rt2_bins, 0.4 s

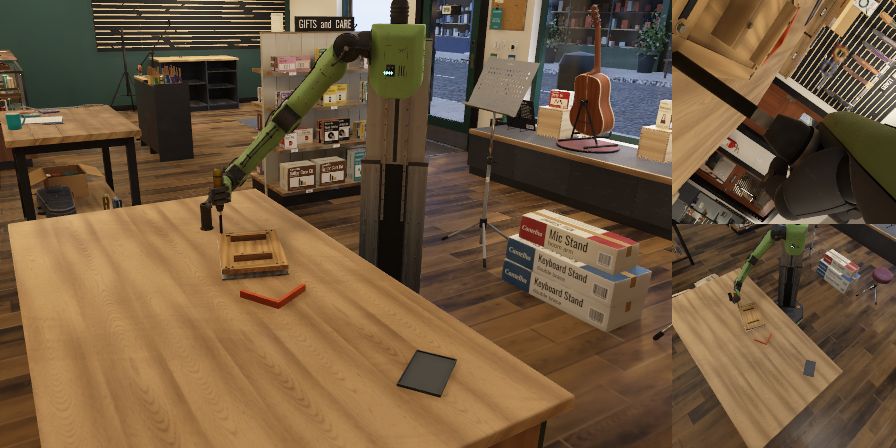R 461 -586 166, 79 -62 -4, 62 79 -3, 0, tips 35 65 102, 20 39 66, 5 38 66, -10 36 60. Base. Camera 2177 139 750, -93 -15 -34, -17 99 1

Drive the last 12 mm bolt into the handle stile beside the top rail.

0 128 127 125 128 129 126 255 128 128 128 128 128 128 129 128 128 128 128 128 128 128 128
